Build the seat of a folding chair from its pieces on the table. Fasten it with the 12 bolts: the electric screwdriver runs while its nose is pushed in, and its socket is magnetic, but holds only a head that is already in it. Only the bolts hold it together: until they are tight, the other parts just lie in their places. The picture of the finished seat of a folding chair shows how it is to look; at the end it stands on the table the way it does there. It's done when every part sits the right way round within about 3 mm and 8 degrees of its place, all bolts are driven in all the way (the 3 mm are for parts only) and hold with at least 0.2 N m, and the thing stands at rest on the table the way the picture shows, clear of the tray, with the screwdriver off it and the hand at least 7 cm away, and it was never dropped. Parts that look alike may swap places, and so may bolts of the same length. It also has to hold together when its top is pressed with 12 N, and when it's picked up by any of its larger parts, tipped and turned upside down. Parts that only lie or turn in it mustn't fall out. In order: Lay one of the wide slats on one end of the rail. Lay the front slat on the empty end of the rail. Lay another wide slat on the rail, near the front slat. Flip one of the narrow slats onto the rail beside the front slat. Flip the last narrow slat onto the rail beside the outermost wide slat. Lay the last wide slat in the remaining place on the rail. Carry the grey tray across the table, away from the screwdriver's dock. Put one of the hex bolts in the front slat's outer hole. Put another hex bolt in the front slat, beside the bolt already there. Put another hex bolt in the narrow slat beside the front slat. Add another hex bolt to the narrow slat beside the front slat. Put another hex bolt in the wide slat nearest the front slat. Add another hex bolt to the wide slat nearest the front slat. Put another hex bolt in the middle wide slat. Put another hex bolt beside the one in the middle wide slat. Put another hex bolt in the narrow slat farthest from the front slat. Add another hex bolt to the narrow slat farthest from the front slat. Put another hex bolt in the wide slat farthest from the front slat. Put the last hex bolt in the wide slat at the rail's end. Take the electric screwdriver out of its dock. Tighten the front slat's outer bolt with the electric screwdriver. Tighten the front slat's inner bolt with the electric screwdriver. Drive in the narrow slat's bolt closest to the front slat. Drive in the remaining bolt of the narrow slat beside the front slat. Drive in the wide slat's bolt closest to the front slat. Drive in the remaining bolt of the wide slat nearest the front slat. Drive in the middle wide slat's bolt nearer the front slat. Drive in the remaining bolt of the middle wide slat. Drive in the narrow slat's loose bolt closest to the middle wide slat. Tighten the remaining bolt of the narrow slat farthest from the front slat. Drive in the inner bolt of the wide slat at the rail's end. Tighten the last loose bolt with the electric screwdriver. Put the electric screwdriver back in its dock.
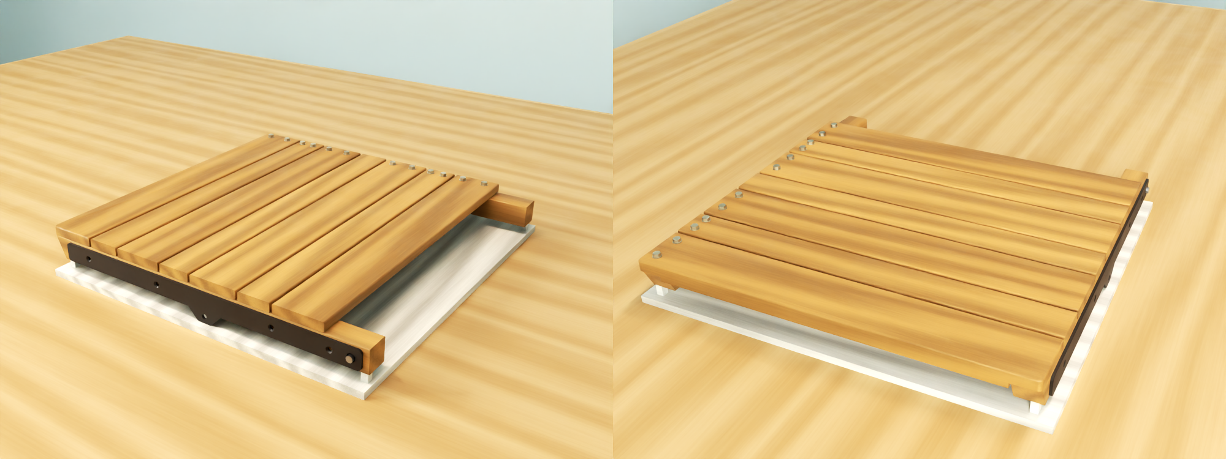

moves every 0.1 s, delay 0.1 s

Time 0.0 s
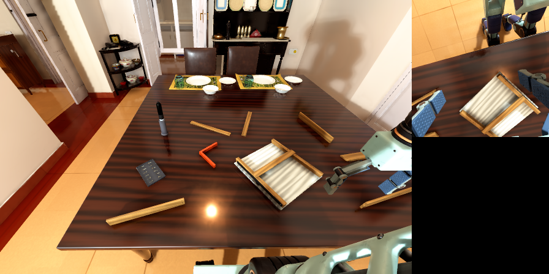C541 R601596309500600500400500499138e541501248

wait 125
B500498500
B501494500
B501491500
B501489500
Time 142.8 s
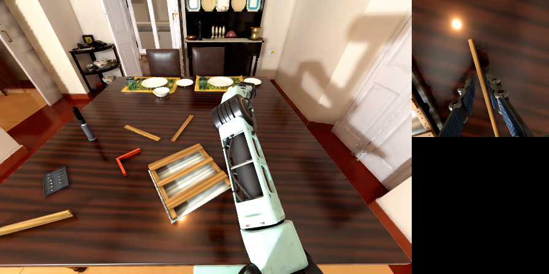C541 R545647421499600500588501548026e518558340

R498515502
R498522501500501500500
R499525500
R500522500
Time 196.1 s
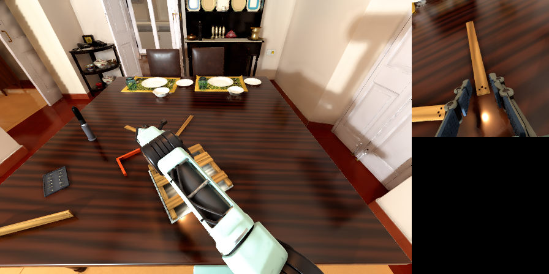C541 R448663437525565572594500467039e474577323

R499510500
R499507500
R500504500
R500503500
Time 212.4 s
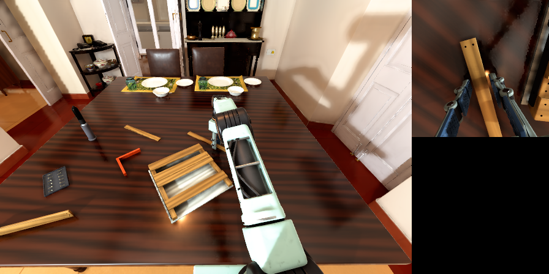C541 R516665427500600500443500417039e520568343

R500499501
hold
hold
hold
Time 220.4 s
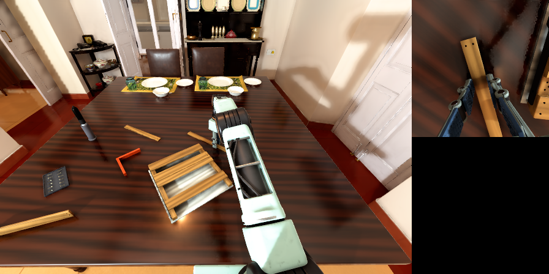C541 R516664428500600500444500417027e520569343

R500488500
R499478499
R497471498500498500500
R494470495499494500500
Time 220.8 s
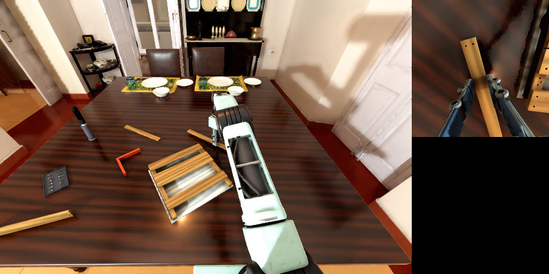C541 R516658427500600501444501417027e520566342

R486473489499487500500
R479480483500481500500
R473488478500476499500
R469495475500472499500e483474484
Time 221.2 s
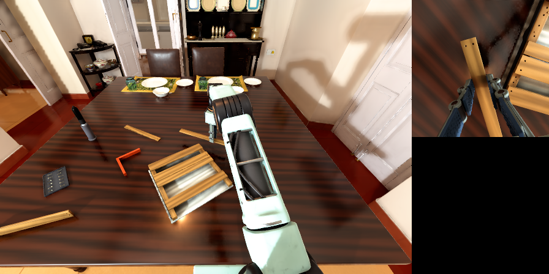C541 R509648422500600501463501407027e517555338

R467498474499470500500
R468498474499470500500
R468498473500470500500
R468498474500470500500
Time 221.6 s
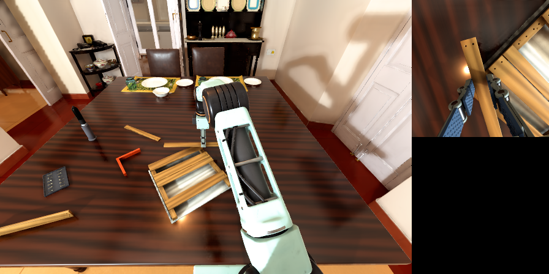C541 R493647409501600501513501401027e510543329

R470498476500472500500
R472500479499476500500
R478503484499481500500
R486508490500487500500
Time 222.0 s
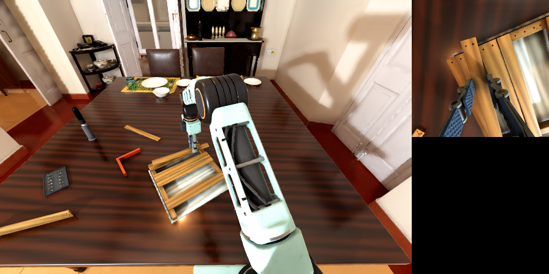C541 R482647400501600501545500411027e508538326

R492513494500493501500
R498513497
R500508499
R500502500500500500500
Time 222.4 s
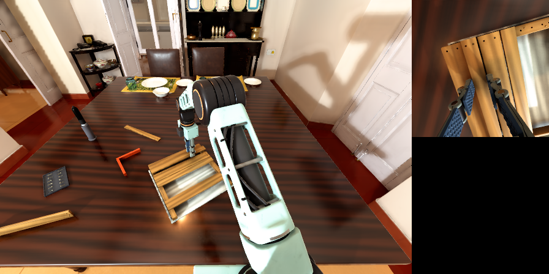C541 R479652398500600501553500415027e507539326

hold
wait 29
R500501500
R500502500
R501503500
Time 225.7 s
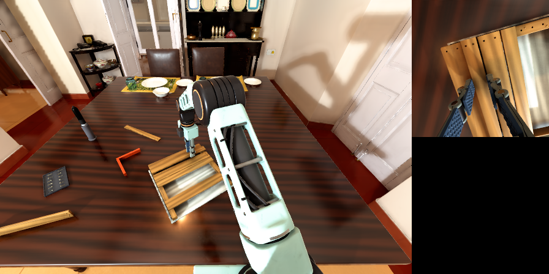C541 R479652398500600501553500415027e506540326

R501504500
R500504500
R500503499
R500502499
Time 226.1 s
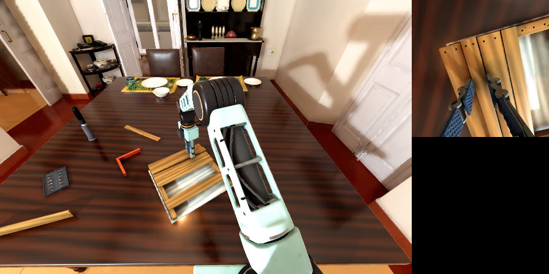C541 R480654398501600501553500415027e506540326

R500501500
R500501501
R500501500
R500501500
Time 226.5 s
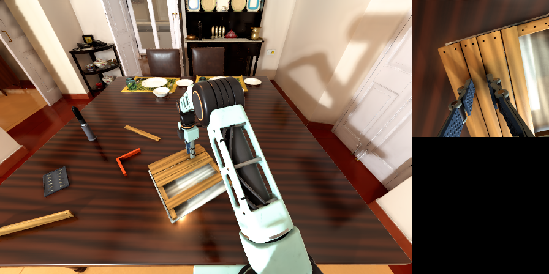C541 R480654398501600501553500415027e506540326

hold
hold
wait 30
R500500500500500500515
R500500500500500500510
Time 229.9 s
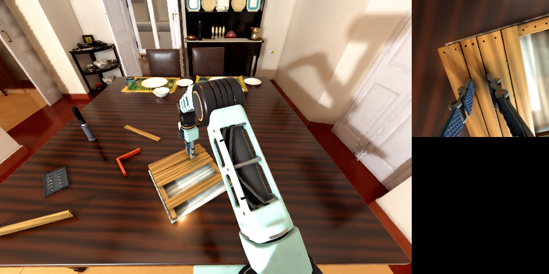C541 R480654398500600501553500415027e506540326

hold
hold
hold
hold
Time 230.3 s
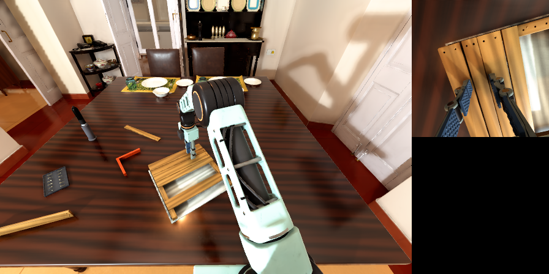C541 R480654398501600501553500415038e506540326

hold
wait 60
R500494500
R501487501500500500470e499495496
R506486504
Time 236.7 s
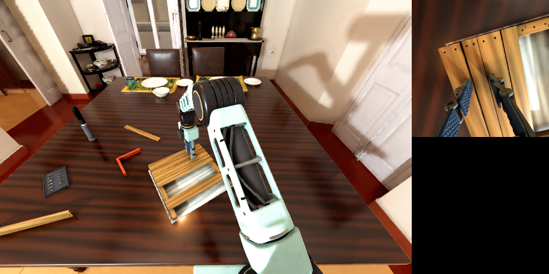C541 R480652398500600501553501415037e506539326

R512492507
R518499510
R518503511499500501500
R514507508
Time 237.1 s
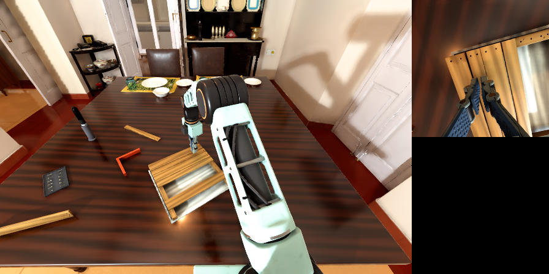C541 R485650401500600501553500415005e508539326

R508509504
R503508501
hold
hold
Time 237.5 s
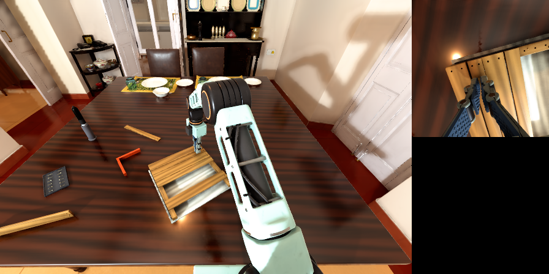C541 R488653403500600500553500415005e511542329

hold
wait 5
R500501500500499500500
hold
R500502500
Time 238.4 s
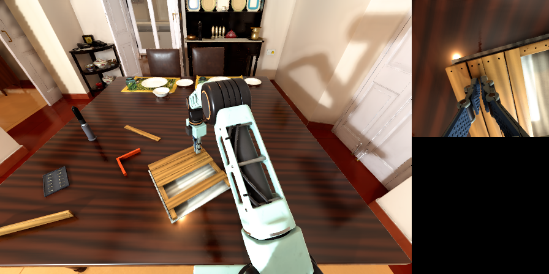C541 R488653403500600500554500416005e511542329

R500502500
R500503500
R500503500
R500503500
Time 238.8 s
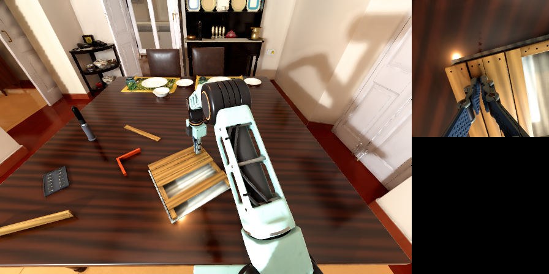C541 R488654403500600500554500416005e511542329

R499502500
hold
hold
hold
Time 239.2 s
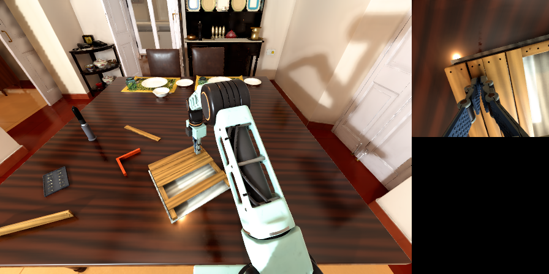C541 R488655403500600500554500416004e511543330

hold
hold
hold
hold
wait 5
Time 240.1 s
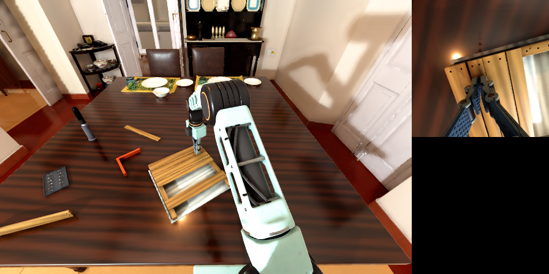C541 R488655403500600500554500416004e510543330

R500501501
hold
hold
R500501501
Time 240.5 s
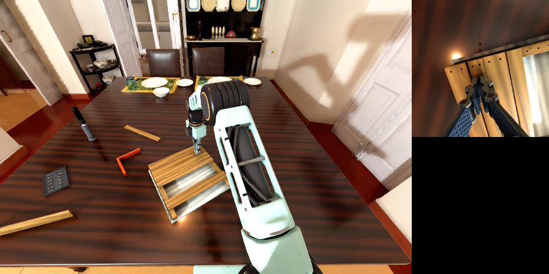C541 R488655403500600500554500416002e510543330

hold
hold
hold
R500501501
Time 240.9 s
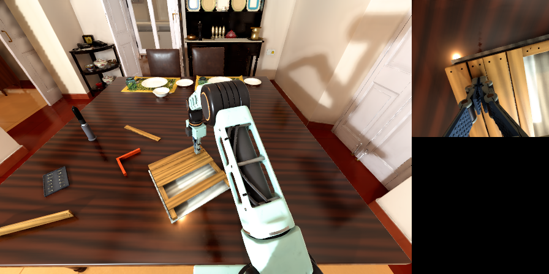C541 R488655403500600500554500416001e510543330

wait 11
R499500501500500500531
R498496499
R495491497
R489492493
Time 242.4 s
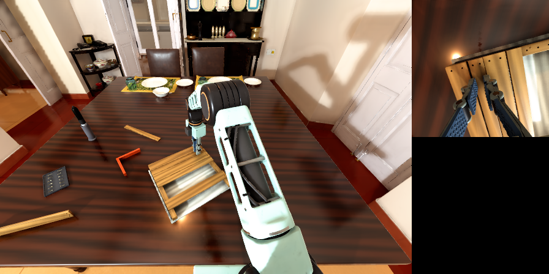C541 R487653403500600500554500416030e510542329

R484497489
R483501489
R486501491
R492500494
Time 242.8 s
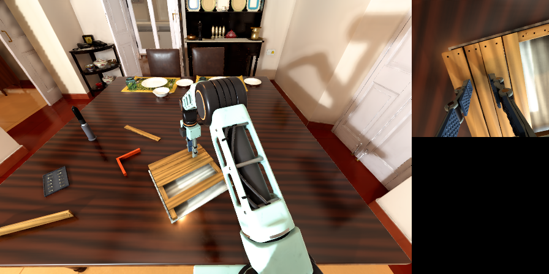C541 R481653399500600500554500416037e508540327

hold
hold
hold
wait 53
R500500500500500500470
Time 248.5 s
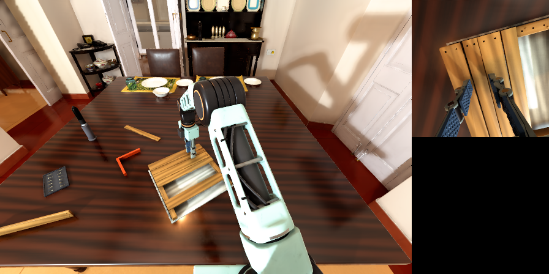C541 R480653398500600500554500416037e507540326

R503500502
R508500505
R511500506
R512500507
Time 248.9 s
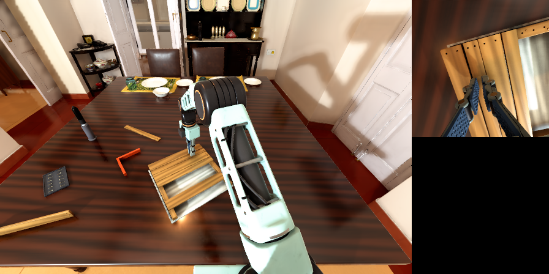C541 R481652399500600500554500416003e508540327

R511500507
R511501507
R511501507
R511500506
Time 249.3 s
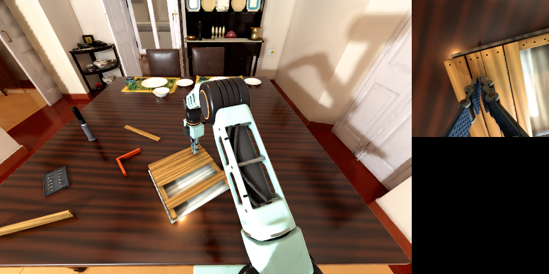C541 R487653402500600500554500416004e511541329

R507500504
R503500502
hold
hold
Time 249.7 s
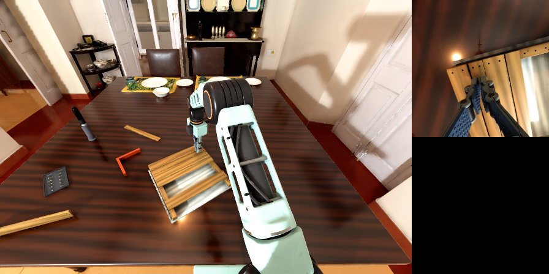C541 R489653404500600500554500416004e512542329

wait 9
R500501500
R500502500
R500503500
hold
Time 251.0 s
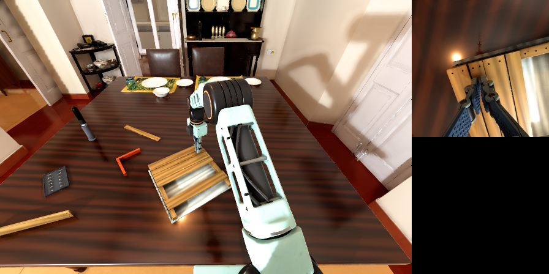C541 R489653403500600500554500416004e512542330

R500502500
R500502500
R500503500
R500503500
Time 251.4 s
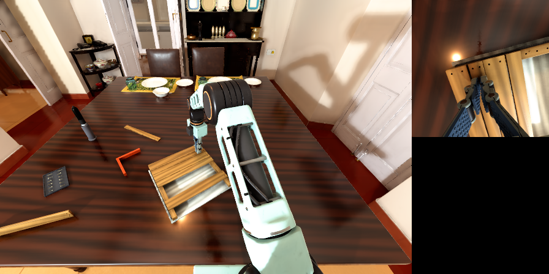C541 R489654403500600500554500416004e512542330

R500503500
R500502500
R500502500500501500497
hold
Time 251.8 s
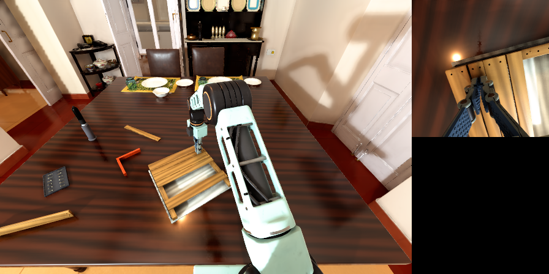C541 R489655404500600500554500416001e511543330

R500502499500500500505
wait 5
R500501500
hold
hold
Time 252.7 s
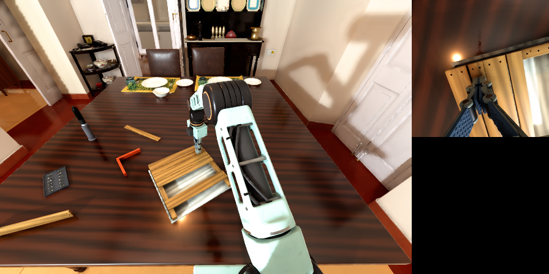C541 R489655404500600500554500416000e511543330

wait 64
R500501501
R499501501
hold
R499501501
hold
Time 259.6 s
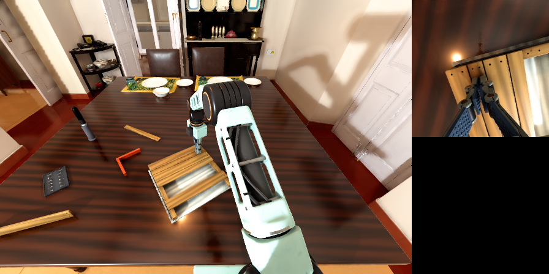C541 R489655404500600500554500416003e511543330

R500500500
hold
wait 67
R500498500
R500490500
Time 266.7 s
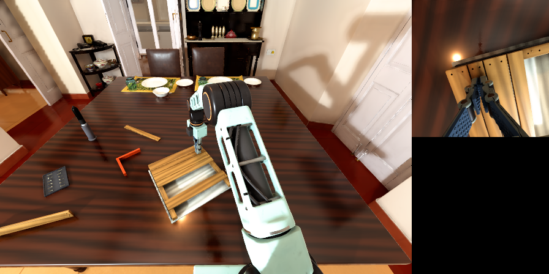C541 R489655404500600500554500416003e511543330

R500483500
R500482500
R500487500
R500493501
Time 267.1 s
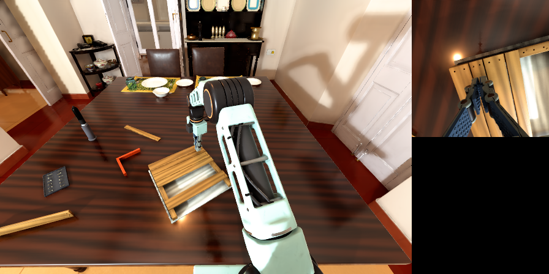C541 R489649404500600500554500416003e512540328

hold
hold
hold
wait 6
B500503500
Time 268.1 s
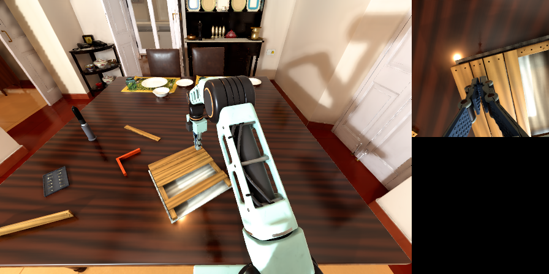C541 R489648404500600500554500416003e512540328

B500507500
B500510500
B500513500
B500516500
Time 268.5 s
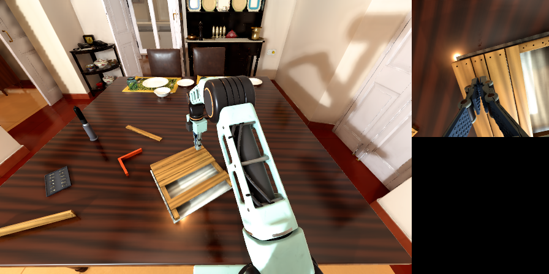C541 R489648404500600500554500416003e513540328

R500500500 B500519500
B500522500
B500524500
B500527500
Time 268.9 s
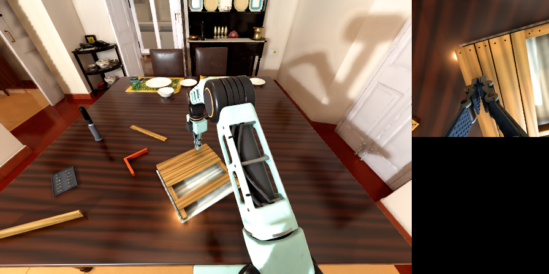C541 R489648404500600500554500416003e513540328

B500529500
B500532500
B500534500
B500535500
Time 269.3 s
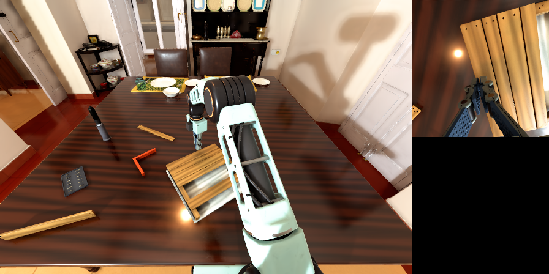C541 R489648404500600500554500416003e512540328

B500537500
B500538500
B500538500
B500539500
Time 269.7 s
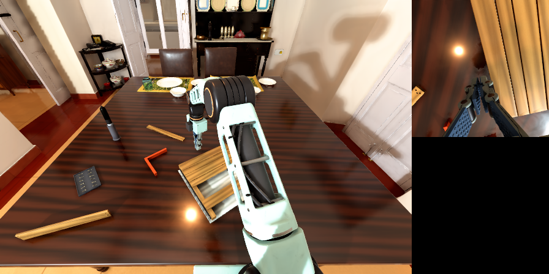C541 R489648404500600500554500416003e512540328

B500539500
B500539500
B499539500
B499539500
